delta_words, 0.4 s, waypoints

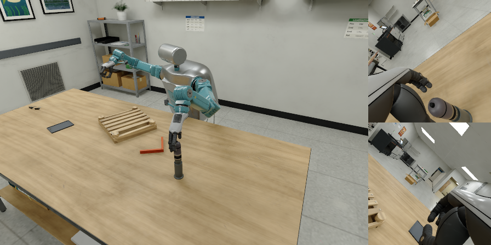R -576 498 1556, -21 90 -37, -45 -43 -78, 1, tips 18 35 106, 19 58 107, 6 44 74. L -45 567 827, 3 100 5, 25 -5 97, 84, tips 15 3 124, 24 -96 125, 7 -97 125. Base. Camera 761, -1 49 87, 100 2 0

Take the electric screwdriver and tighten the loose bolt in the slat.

R right 0 open 1t500500500i500500500m500500500 L right 1 down 65 near 2 open 1t500500500i500500500m500500500
